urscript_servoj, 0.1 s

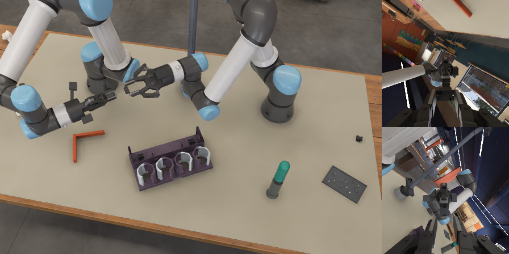R joints -14 14 100 23 54 -59, 387 -213 1082, -64 77 1, 40 32 86, 30. L joints 54 24 125 239 94 30, 326 -144 1080, 64 -77 1, 67 56 -49, 33. Camera 1122 219 2011, -58 -11 -81, -19 98 0
servoj([-0.2371, 0.2461, 1.7370, 0.4086, 0.9360, -1.0378]) # right
rq_move(164) # right
servoj([0.9391, 0.4104, 2.1833, 4.1655, 1.6367, 0.5173]) # left
rq_move(157) # left

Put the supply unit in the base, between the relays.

servoj([-0.2223, 0.2307, 1.7581, 0.4117, 0.9218, -1.0484]) # right
servoj([0.9406, 0.4101, 2.1831, 4.1653, 1.6405, 0.5184]) # left
rq_move(185) # left
